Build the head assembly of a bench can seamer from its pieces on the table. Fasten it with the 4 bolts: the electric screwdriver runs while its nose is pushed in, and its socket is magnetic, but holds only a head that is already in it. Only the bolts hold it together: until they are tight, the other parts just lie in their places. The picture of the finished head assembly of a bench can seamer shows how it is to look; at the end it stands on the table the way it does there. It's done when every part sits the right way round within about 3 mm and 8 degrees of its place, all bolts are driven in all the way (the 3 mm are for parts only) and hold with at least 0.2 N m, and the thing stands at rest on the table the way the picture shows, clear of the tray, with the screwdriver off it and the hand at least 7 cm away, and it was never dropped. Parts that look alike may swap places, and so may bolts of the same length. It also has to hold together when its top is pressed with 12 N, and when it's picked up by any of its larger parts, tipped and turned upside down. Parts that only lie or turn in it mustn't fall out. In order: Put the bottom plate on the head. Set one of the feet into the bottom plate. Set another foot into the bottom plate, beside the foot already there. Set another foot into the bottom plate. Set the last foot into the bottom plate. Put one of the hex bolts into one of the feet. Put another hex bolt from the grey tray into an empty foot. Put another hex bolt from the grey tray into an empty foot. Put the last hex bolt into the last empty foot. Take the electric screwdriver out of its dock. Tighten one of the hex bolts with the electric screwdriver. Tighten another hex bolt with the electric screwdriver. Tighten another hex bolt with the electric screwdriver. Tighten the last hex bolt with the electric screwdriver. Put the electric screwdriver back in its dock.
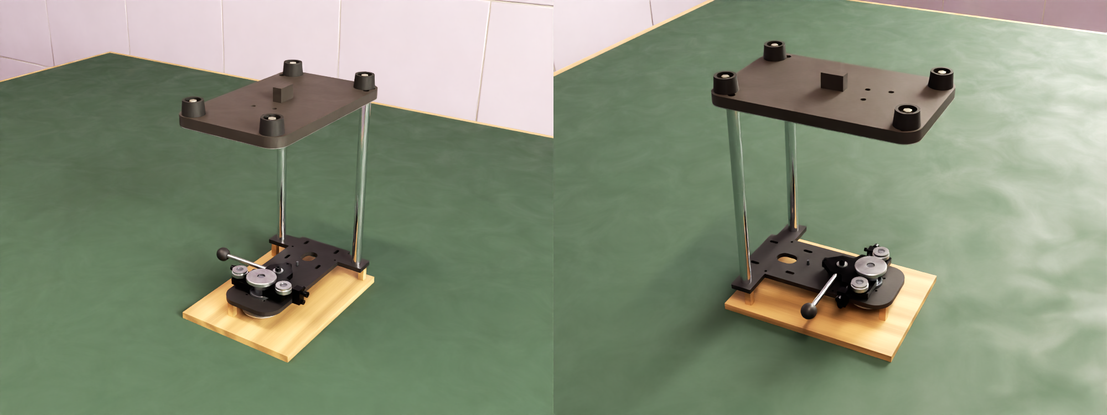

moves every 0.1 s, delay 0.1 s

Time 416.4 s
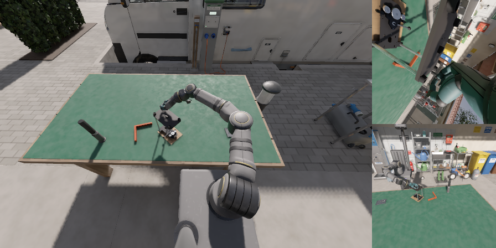C555 R461642386428546551449514415000t514534590i516545592m506537559e555606324 E501555

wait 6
Ri500498499
Rt501501500
hold
hold
hold
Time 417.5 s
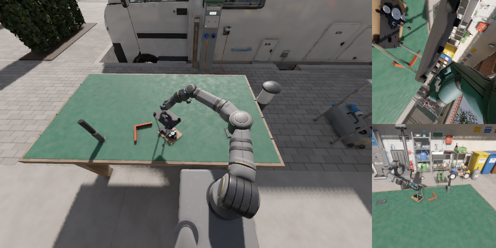C555 R461642386428546551449514415000t515534590i516544592m506537559e555606324 E501555

hold
hold
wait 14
R501501499
R500503498
R500506498
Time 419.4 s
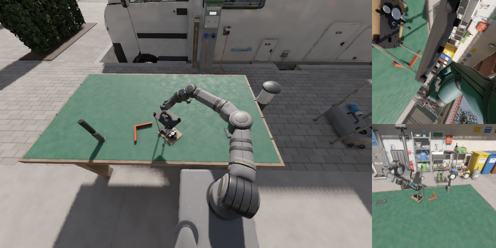C555 R461642386428546551449514415000t515533591i516544592m506537559e555606324 E501555

R499506498
R498505499
R497503500
R497501500
R497500500
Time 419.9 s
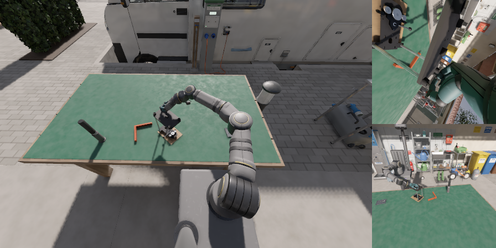C555 R461644386428546551449514415000t515533591i516544592m506537559e555607324 E501555

hold
hold
R501499499
R503499499
R505500500
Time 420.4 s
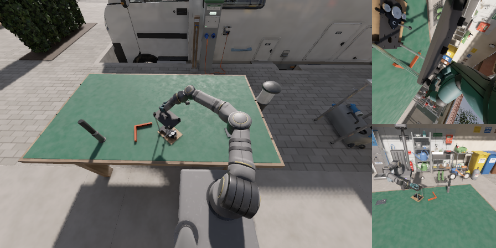C555 R460644386428546551449514415000t515533591i516544592m506537559e555607324 E501555

R505500500
R504501501
R503501500
R502501501
R501501500
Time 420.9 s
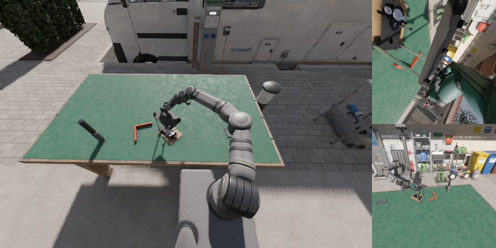C555 R461645386428546551449514415000t515533591i516544592m506537559e555607324 E501555

hold
R499500500
R499500500
R499500500
R499500499
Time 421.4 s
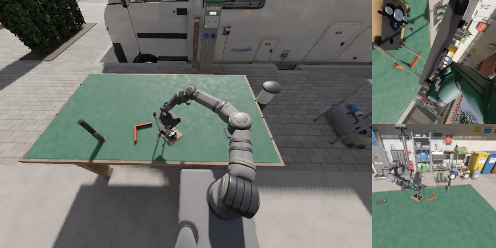C555 R461645386428546551449514415000t515534591i516544592m506537559e555607324 E501555

R499500499
hold
hold
R501500500500500502500
R502500500500500503500t500502499
